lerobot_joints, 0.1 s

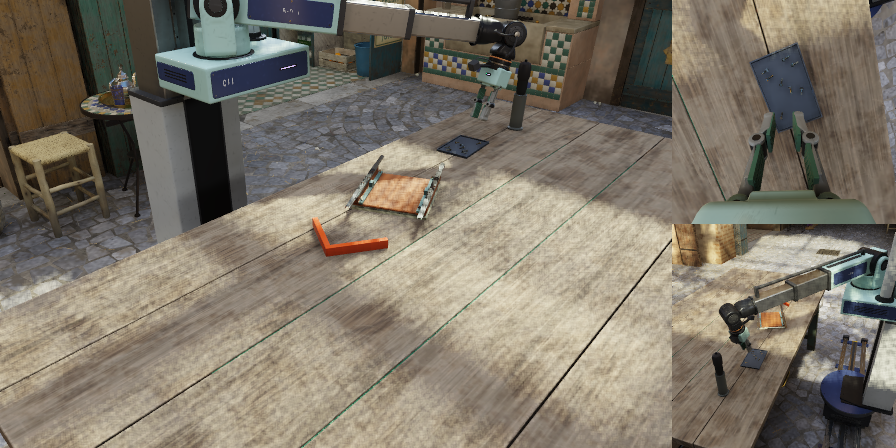R joints -50 83 165 165 -9 -101 -27, 539 518 96, -9 -33 -94, -97 24 0, 22. Torso joints 680. Base. Camera 1291 -887 610, -60 63 -50, 73 68 0
{"j1.pos": -49.5, "j2.pos": 82.7, "j3.pos": 165.2, "j4.pos": 165.3, "j5.pos": -9.2, "j6.pos": -100.8, "j7.pos": -26.7, "grip.pos": 23, "t1.pos": 680.0, "forward.pos": 0.0, "left.pos": 0.0, "turn_left.pos": 0.0}

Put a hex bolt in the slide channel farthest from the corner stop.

{"j1.pos": -50.4, "j2.pos": 82.8, "j3.pos": 171.7, "j4.pos": 171.7, "j5.pos": -8.9, "j6.pos": -100.7, "j7.pos": -25.8, "grip.pos": 23, "t1.pos": 680.0, "forward.pos": 0.0, "left.pos": -11.3, "turn_left.pos": 0.0}
